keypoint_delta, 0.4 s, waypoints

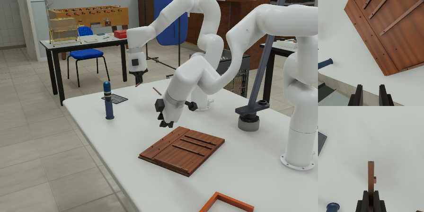R -126 529 1672, 9 98 -18, 98 -12 -15, 7. L 5 501 1064, -28 81 52, 20 58 -79, 24. Camera 688, -1 39 92, 100 3 0

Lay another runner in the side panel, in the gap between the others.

R494493420519495481505493478 L505492497492482533480470518
